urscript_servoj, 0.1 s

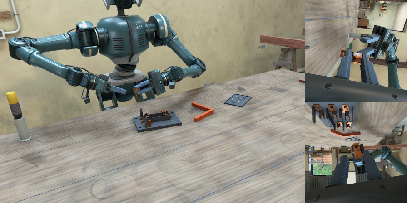R joints 101 72 -123 116 -25 36 80, 395 -153 157, 10 88 -46, -98 2 -18, 29. L joints 37 29 -55 106 -77 39 24, 401 -78 150, 1 -98 -18, -17 -17 97, 18. Torso joints 336. Base. Camera 1364 -434 529, -84 37 -40, 43 90 -6
servoj([1.7701, 1.2579, -2.1420, 2.0313, -0.4292, 0.6276, 1.3914]) # right
rq_move(187) # right
servoj([0.6420, 0.5087, -0.9572, 1.8453, -1.3407, 0.6863, 0.4261]) # left
rq_move(213) # left
set_torso([0.336])
set_base([0.000, 0.000, 0.0000])

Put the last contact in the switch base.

servoj([1.9107, 1.3140, -2.1929, 2.0363, -0.6686, 0.7431, 1.4770]) # right
servoj([0.6839, 0.5532, -0.9644, 1.8574, -1.3567, 0.7205, 0.4751]) # left
rq_move(236) # left
